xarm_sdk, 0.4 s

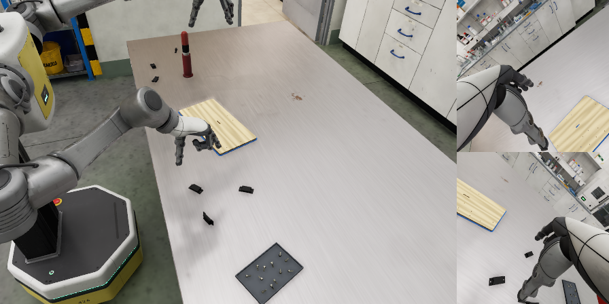R 537 -379 158, 9 -4 -100, 99 12 9, 74, tips 9 -10 133, 17 112 134, 6 47 80, -10 43 71. L 673 -48 388, 0 0 -100, -100 0 0, 104, tips 9 10 133, 25 -112 135, 7 -113 135, -11 -113 131. Base. Camera 406 -1070 794, 22 70 -67, 95 -30 0
right.set_servo_cartesian([536.9, -378.9, 157.8, 175.1, 2.7, 96.9])
right.set_gripper_position(604)
right.move_thumb(8.7, -10.1, 133.0)
right.move_index(16.8, 112.3, 133.9)
right.move_middle(6.4, 47.2, 80.2)
right.move_ring(-10.5, 43.3, 71.5)
left.set_servo_cartesian([673.2, -48.3, 388.0, -180.0, -0.1, -90.0])
left.set_gripper_position(850)
left.move_thumb(8.8, 9.9, 133.1)
left.move_index(24.9, -112.5, 134.8)
left.move_middle(6.5, -112.5, 135.3)
left.move_ring(-11.4, -113.2, 131.3)
base.move(0.0, 0.0, 0.0)

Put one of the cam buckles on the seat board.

right.set_servo_cartesian([522.0, -375.0, 153.3, 180.2, -0.2, 90.2])
right.set_gripper_position(602)
right.move_thumb(8.8, -9.9, 133.1)
right.move_middle(6.5, 47.4, 80.8)
right.move_ring(-10.5, 43.3, 71.4)
left.set_servo_cartesian([673.0, -48.6, 387.9, -179.9, -0.1, -90.0])
base.move(0.0, -0.1, 0.0)
